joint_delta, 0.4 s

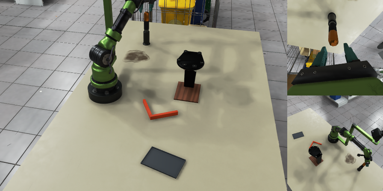R joints -56 44 41 58 -38 81 -59, 75 580 227, -21 30 -93, -83 -56 0, 55. Camera 465 -1109 898, -19 77 -61, 97 23 -1

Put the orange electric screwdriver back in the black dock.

R504501528463461554489500
